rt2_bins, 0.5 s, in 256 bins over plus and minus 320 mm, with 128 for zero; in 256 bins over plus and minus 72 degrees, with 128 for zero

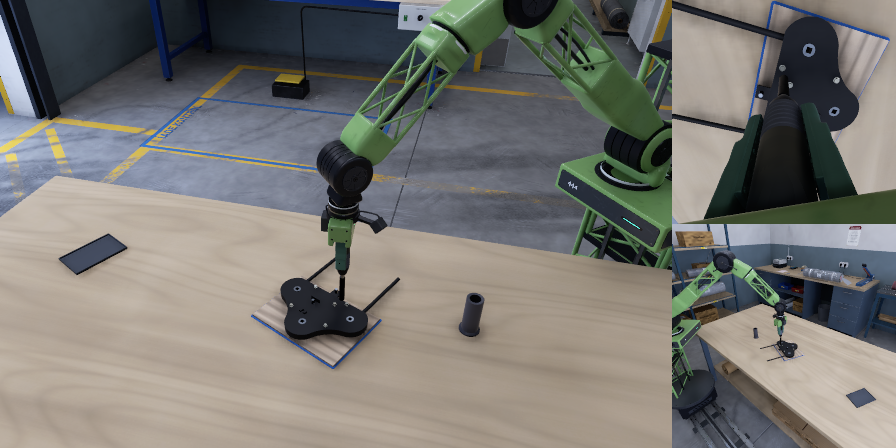R 953 12 155, 1 0 -100, 55 83 0, 30. Base. Camera 1352 837 923, -34 -74 -59, -91 42 0

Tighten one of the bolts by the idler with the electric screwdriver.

0 125 130 127 128 128 128 218 128 128 128
